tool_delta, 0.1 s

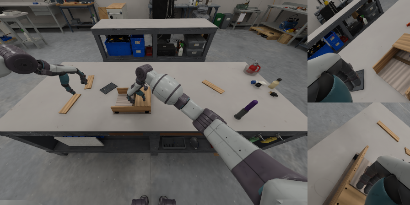R -120 596 521, 21 98 6, -98 21 -2, 66, tips 21 15 153, 30 102 155, 6 101 154. L -452 411 469, 0 100 0, -27 0 -96, 72, tips 21 -12 153, 30 -104 155, 6 -104 155. Base. Head 0 50. Camera 705, 0 77 64, 100 0 0

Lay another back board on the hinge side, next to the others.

R498498474500500500499t500500500i500500500m500500500 L500500500500500500501t500500500i500501500m500500500 B500500500
